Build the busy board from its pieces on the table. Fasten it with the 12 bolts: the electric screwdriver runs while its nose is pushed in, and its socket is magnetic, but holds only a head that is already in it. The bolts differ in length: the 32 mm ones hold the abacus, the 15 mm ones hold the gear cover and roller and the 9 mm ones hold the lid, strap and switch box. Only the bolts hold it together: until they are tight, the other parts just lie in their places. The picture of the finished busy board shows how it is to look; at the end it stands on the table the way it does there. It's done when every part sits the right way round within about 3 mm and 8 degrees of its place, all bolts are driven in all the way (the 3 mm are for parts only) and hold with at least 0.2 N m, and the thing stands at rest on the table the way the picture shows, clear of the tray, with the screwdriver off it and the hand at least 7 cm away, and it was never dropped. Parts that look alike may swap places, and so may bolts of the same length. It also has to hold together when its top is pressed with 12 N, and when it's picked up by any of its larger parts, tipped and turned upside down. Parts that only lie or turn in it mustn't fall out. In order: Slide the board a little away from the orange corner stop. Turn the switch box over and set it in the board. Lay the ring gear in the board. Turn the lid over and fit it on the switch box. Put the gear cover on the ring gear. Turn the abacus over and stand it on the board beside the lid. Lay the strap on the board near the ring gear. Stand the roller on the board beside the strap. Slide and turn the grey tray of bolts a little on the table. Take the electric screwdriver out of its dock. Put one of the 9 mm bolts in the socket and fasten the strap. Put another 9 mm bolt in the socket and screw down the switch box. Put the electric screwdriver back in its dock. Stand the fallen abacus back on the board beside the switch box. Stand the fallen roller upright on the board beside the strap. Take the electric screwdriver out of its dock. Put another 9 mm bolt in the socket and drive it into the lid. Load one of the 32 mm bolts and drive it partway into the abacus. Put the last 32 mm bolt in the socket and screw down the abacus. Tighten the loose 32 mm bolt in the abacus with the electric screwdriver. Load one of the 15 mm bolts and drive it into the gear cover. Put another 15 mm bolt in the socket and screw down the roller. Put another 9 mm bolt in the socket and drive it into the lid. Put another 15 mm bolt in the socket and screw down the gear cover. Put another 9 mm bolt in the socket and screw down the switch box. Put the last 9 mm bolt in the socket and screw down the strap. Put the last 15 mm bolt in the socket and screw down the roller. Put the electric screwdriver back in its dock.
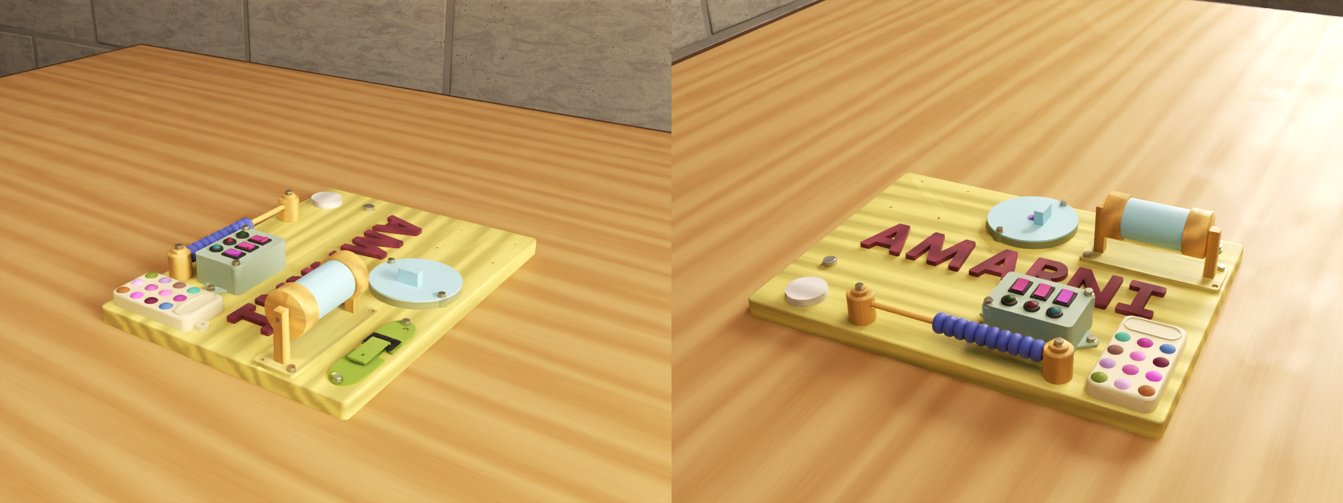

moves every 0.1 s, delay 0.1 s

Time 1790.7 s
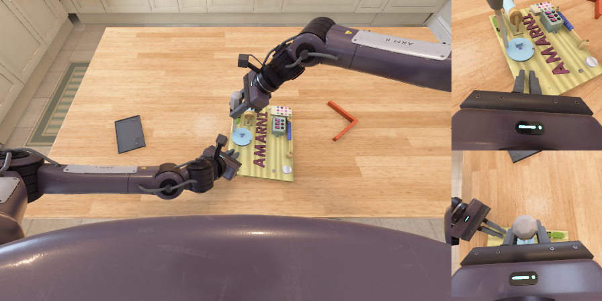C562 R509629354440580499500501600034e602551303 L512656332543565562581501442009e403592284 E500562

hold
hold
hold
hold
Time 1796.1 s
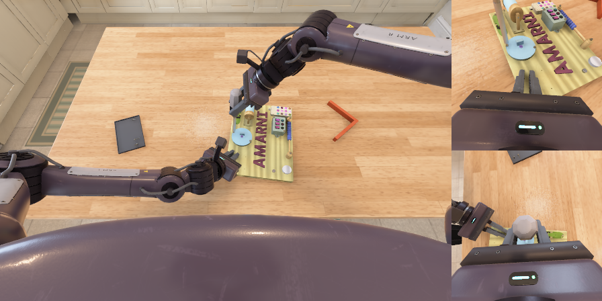C562 R509625354441581499500501600034e601550303 L512658333544564563582501443009e404593284 E500562

R500492499
hold
hold
hold
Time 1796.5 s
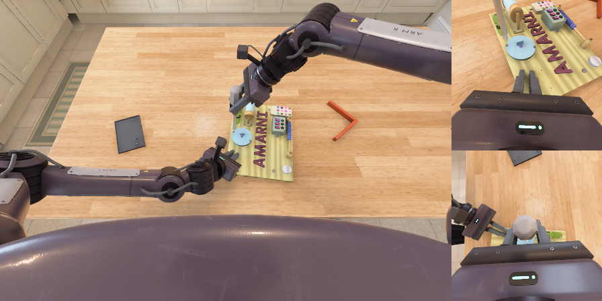C562 R509623354441581499500501600034e602549303 L512658333544564563582501443009e404593284 E500562

hold
L498505498
hold
hold
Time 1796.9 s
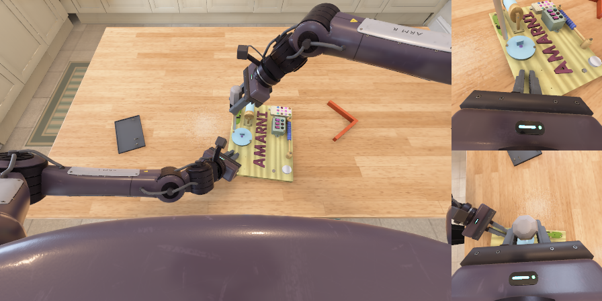C562 R508623354441581499500501600034e602549303 L512658333544564563582501443009e404593284 E500562

hold
hold
hold
hold
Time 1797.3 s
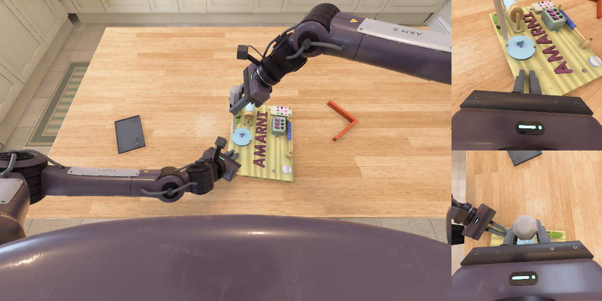C562 R508623354441581499500501600034e602549303 L512658333544564563582501443009e404593284 E500562

hold
hold
hold
hold
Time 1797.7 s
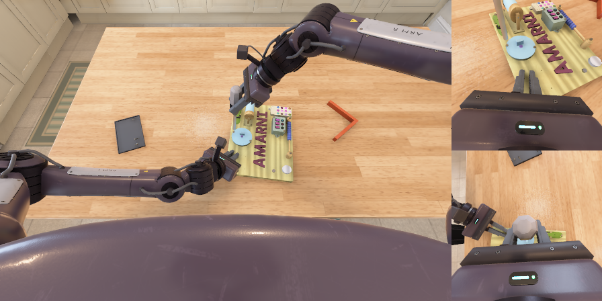C562 R508623354441581499500501600034e602549303 L512658333544564563582501443009e404593284 E500562

hold
hold
hold
hold
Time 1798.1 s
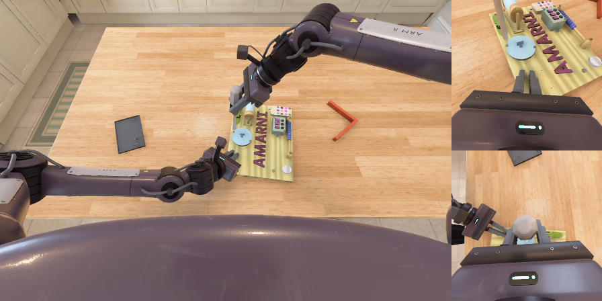C562 R508623354441581499500501600034e602549303 L512658333544564563582501443009e404593284 E500562

hold
hold
hold
hold
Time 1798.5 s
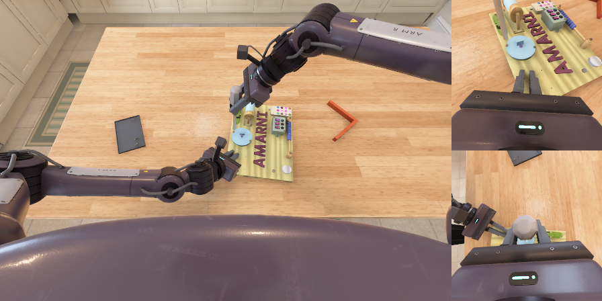C562 R508623354441581499500501600034e602549303 L512658333544564563582501443009e404593284 E500562

hold
hold
hold
hold
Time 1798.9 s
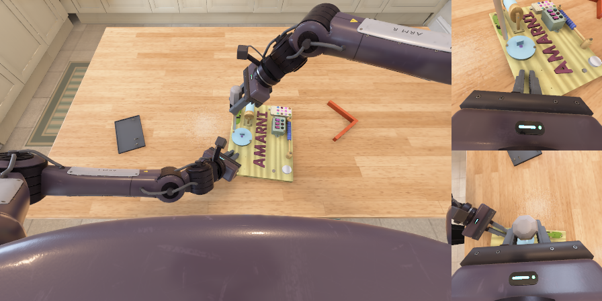C562 R508623354441581499500501600034e602549303 L512658333544564563582501443009e404593284 E500562

hold
hold
hold
hold
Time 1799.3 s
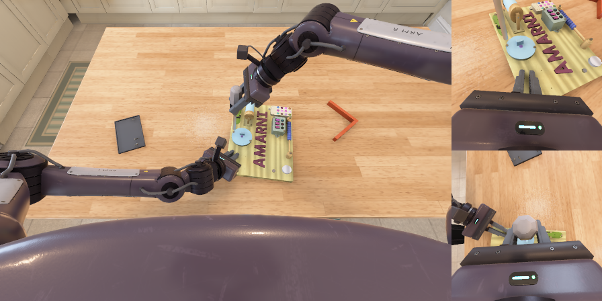C562 R508623354441581499500501600034e602549303 L512658333544564563582501443009e404593284 E500562

hold
hold
hold
hold
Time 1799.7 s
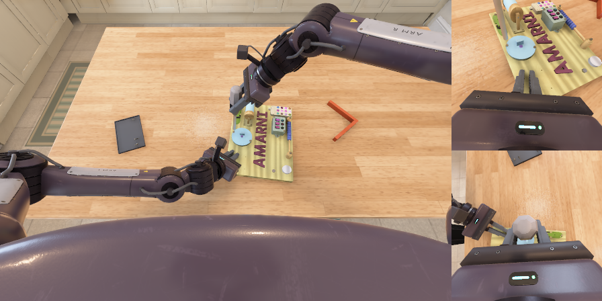C562 R508623354441581499500501600034e602549303 L512658333544564563582501443009e404593284 E500562

hold
hold
hold
hold
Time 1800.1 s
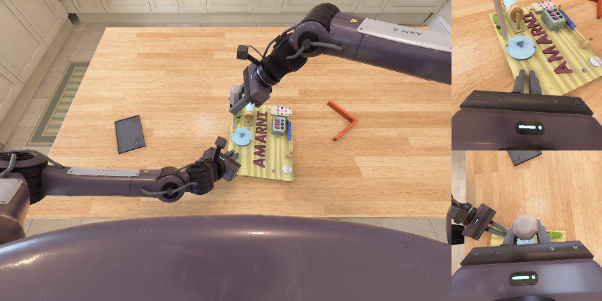C562 R508623354441581499500501600034e602549303 L512658333544564563582501443009e404593284 E500562

hold
hold
hold
hold
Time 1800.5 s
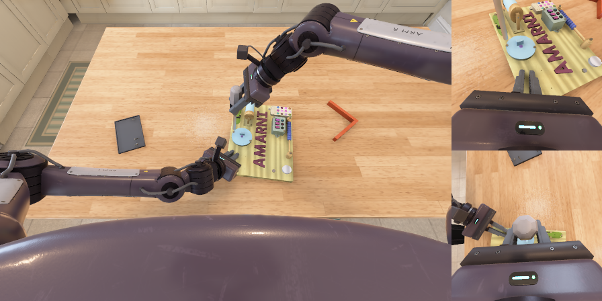C562 R508623354441581499500501600034e602549303 L512658333544564563582501443009e404593284 E500562

hold
hold
hold
hold
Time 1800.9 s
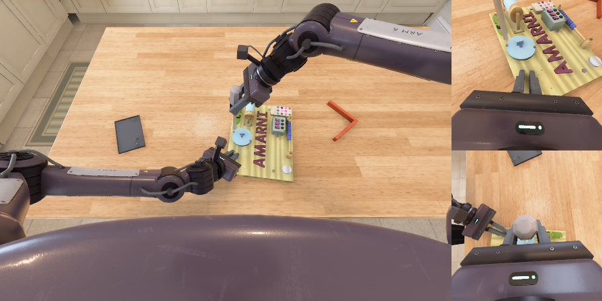C562 R508623354441581499500501600034e602549303 L512658333544564563582501443009e404593284 E500562

hold
hold
hold
hold
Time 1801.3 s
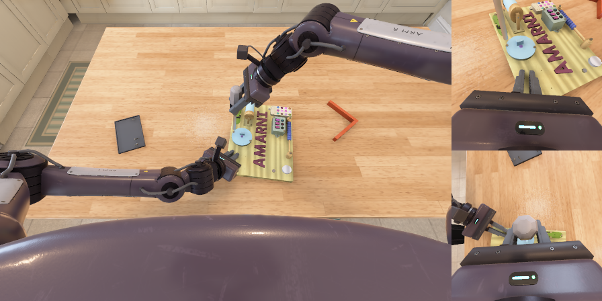C562 R508623354441581499500501600034e602549303 L512658333544564563582501443009e404593284 E500562

hold
hold
hold
hold
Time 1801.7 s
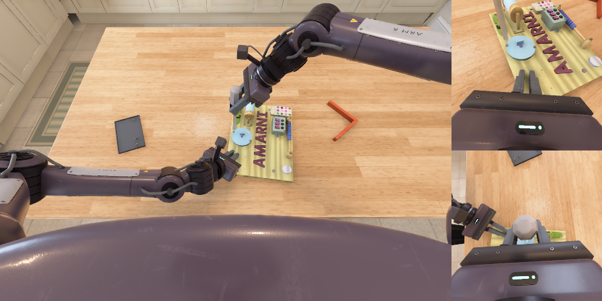C562 R508623354441581499500501600034e602549303 L512658333544564563582501443009e404593284 E500562

hold
hold
hold
hold
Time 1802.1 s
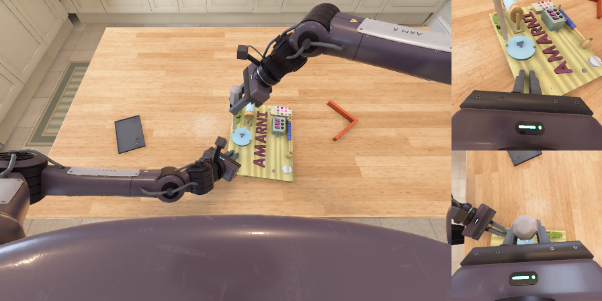C562 R508623354441581499500501600034e602549303 L512658333544564563582501443009e404593284 E500562

hold
hold
hold
hold
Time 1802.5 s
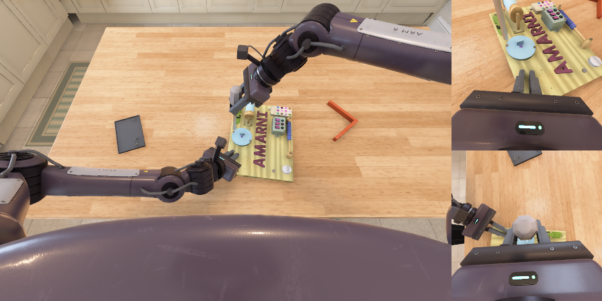C562 R508623354441581499500501600034e602549303 L512658333544564563582501443009e404593284 E500562

hold
hold
hold
hold
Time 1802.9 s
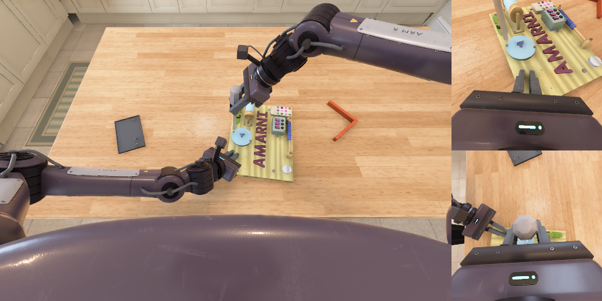C562 R508623354441581499500501600034e602549303 L512658333544564563582501443009e404593284 E500562

hold
R500497500
R500493499
R500486499
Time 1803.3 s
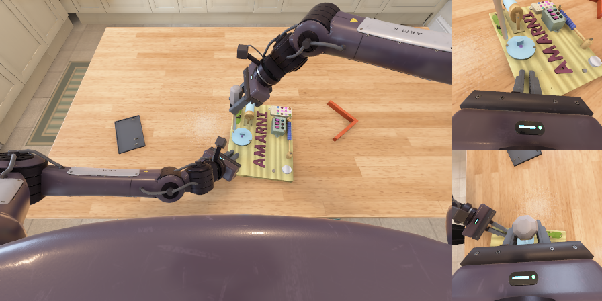C562 R509623354441581499500501600034e602549303 L512658333544564563582501443009e404593284 E500562

R500479499e500489500
R500474500
R501474499
R505479495
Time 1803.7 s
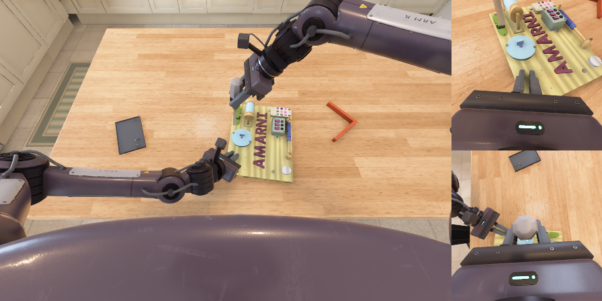C562 R509615354441581499500501600034e602546303 L512660333544564563582501443009e404593284 E500562

R513489492
R520502488
R525515484
R525523483
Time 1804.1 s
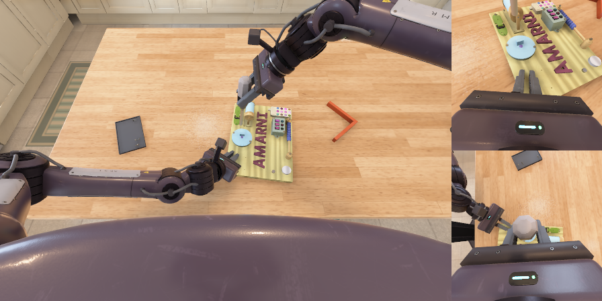C562 R515613350441581499500501600034e607545299 L512660333544564563582501443009e404593284 E500562

R521526485
R514524490500499500500e508507492
R506520495 Le499503501
R502513498
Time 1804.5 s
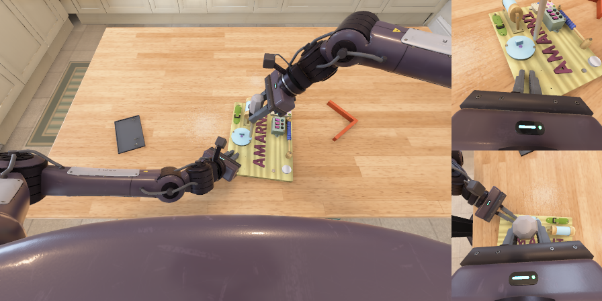C562 R523622345441581499499501600034e614547293 L511657333544564563582501443009e404592284 E500562

R500506500
R500504499
hold
hold
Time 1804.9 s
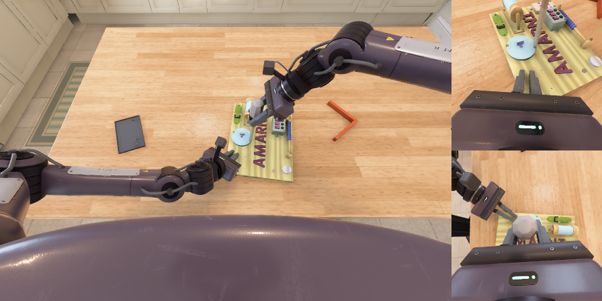C562 R523626345441581499499501600034e614549293 L511659333544564563582501443009e404593284 E500562

hold
hold
hold
hold
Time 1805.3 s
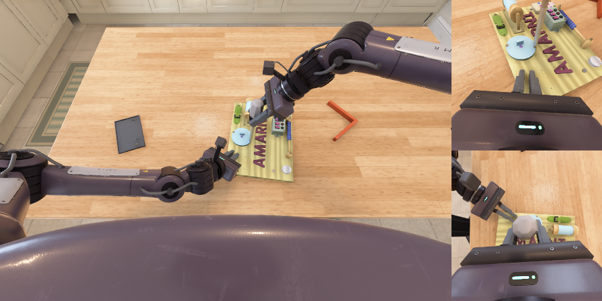C562 R523626345441581499499501600034e614549293 L511659333544564563582501443009e404593284 E500562

hold
hold
hold
hold
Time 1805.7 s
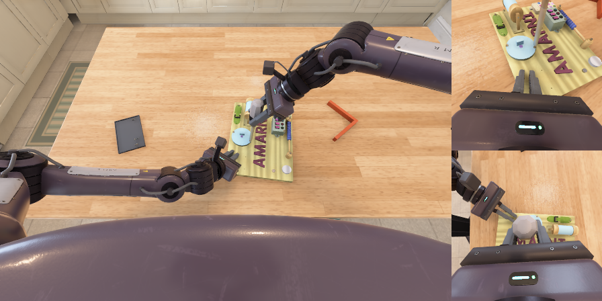C562 R523626345441581499499501600034e614549293 L511659333544564563582501443009e404593284 E500562

hold
hold
hold
L499501498
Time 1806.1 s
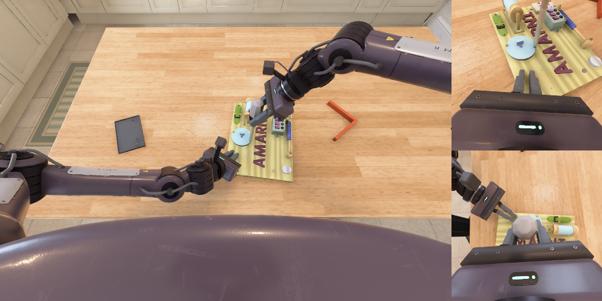C562 R523626345441581499499501600034e614549293 L511659333544564563582501443009e404593284 E500562

L499496498
L500493499
L500494499
hold
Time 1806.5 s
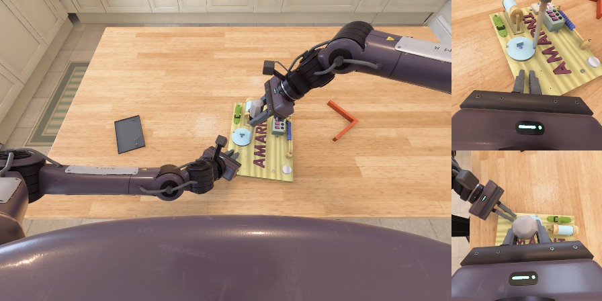C562 R523626345441581499499501600034e614548293 L511657332543565563582501443009e404592284 E500562

hold
hold
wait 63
R500499499
R500501499
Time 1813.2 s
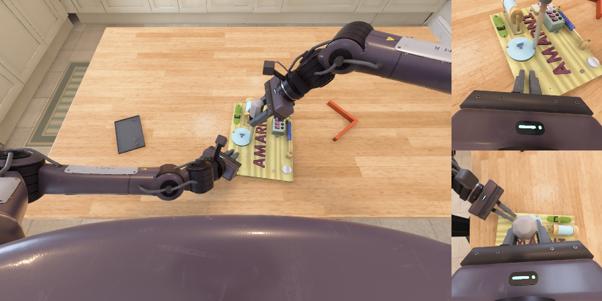C562 R523626345441581499499501600034e614549293 L511657332543565563582501443009e403592284 E500562

R500502498
R500502498
R500501498
R500502498
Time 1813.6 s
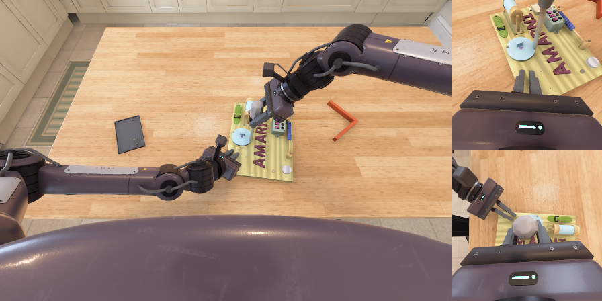C562 R523628345441581499499501600034e614549293 L511657332543565563582501443009e403592284 E500562

R500504498
R501508497
R501508497500500500500
R501508498
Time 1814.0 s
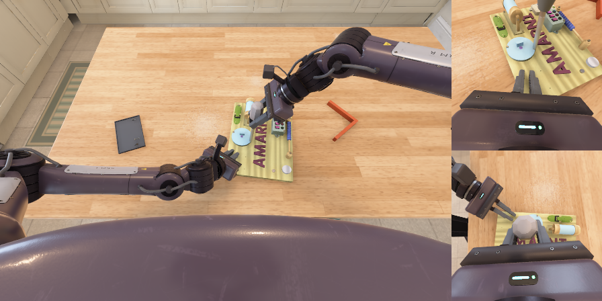C562 R523629345440580499499500600034e614550293 L511657333543565563582501443009e403592285 E500562

hold
hold
R501507498
R500505498
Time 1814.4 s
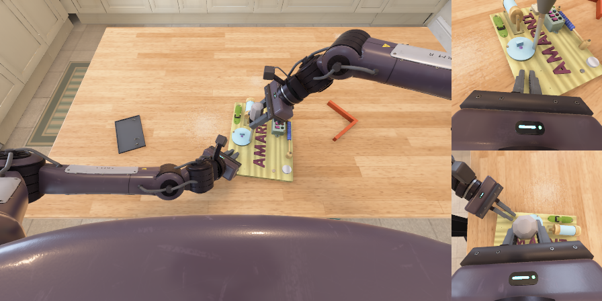C562 R523630345440580499498500600034e614550293 L511657333543565563582501443009e404592285 E500562

R500505497
hold
R501505497
hold
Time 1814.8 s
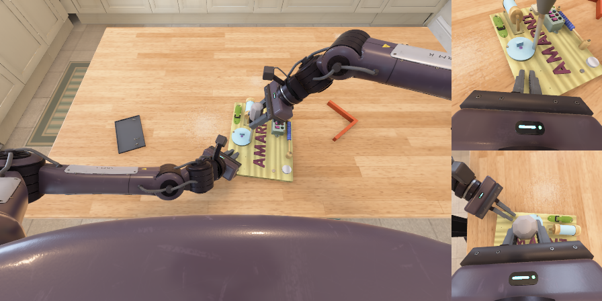C562 R523630345440580500499500600034e614550293 L511657333543565563582501443009e403592285 E500562

R501505498
hold
hold
hold
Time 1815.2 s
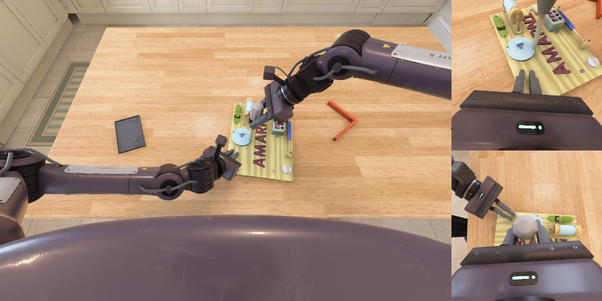C562 R523630345440580499499500600034e614550293 L511657333543565563582501443009e404592285 E500562

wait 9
L500500499
R500504498 L500501499
R500503499 L500502499500501500500
R500502499 L500503499
R500501499 L499504499
R499500499 L499504499
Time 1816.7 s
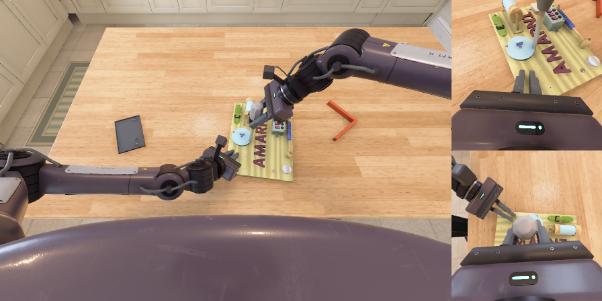C562 R523629345440580499499501600034e614550293 L511658333544565562581501442009e404592284 E500562

R499499498 L499503499
R499499498 L499503499
R499499499
R500498499 L499504498
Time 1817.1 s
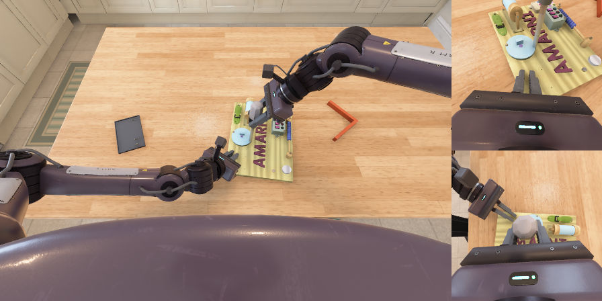C562 R523629345441581499499501600034e614550293 L511659333544564563581501442009e404593284 E500562

R500497499
R500496499
R499492499
R500487499
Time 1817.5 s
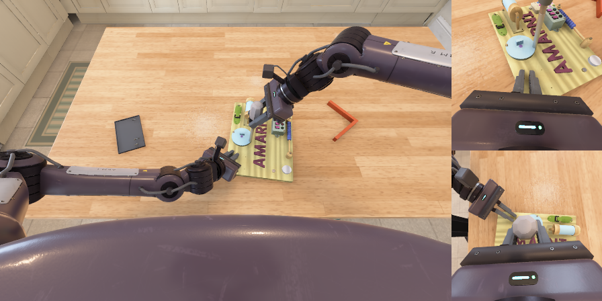C562 R523628345441581499499501600034e614550293 L511658332544564563581501442009e404593284 E500562

R500487499
R500490499
R500493499
hold
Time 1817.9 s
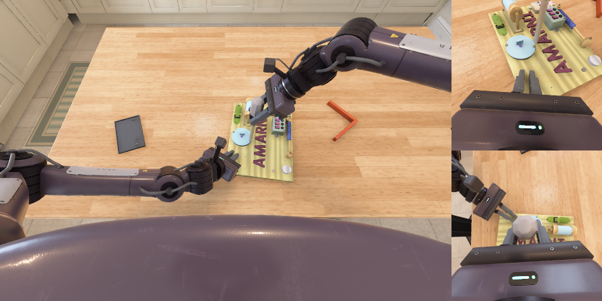C562 R523624345441581499499501600034e614548293 L511659333544564563581501442009e404593284 E500562

hold
hold
hold
hold
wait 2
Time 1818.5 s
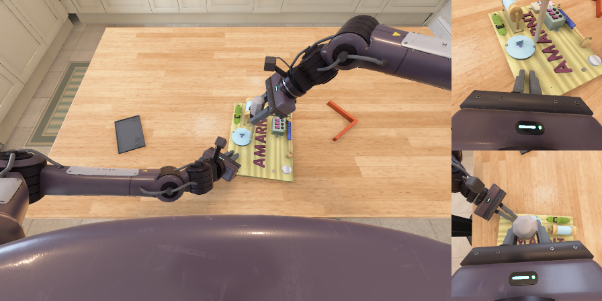C562 R523623345441581499499501600034e614548293 L511659333544564563581501442009e404593284 E500562

hold
hold
hold
hold
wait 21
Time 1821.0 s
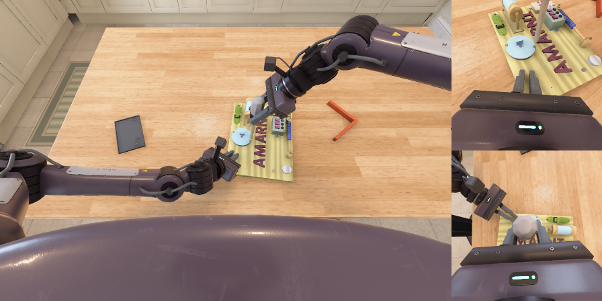C562 R523623345441581499499501600034e614548293 L511659333544564563581501442009e404593284 E500562

hold
hold
hold
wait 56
R500496499
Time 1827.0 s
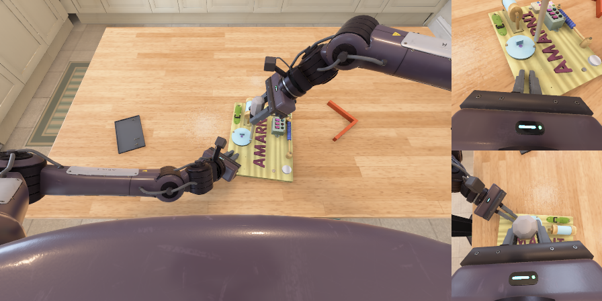C562 R523623345441581499499501600034e614548293 L511659333544564563581501442009e404593284 E500562

R500494499 L498503498
R500490499 L499499498
R499486500 L499495498
R497483501 L499488499
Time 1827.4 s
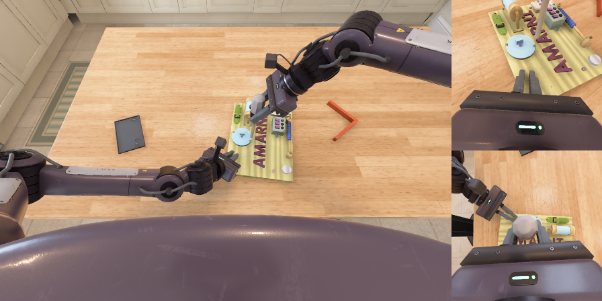C562 R523621345441581499499501600034e615547292 L511658332544565562581501442009e403592284 E500562

R494482502 L496484500500500501500
R489482505 L489483501499501503500
R485484508 L478487502497503505500
R480487511 L468493503495504508500
